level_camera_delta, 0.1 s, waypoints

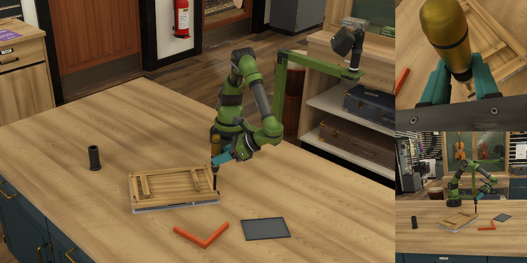R 68 868 1325, -80 57 18, 22 0 98, 31. Camera 1051, 0 50 87, 100 0 0

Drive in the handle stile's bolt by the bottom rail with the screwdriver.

R502501497500501500469
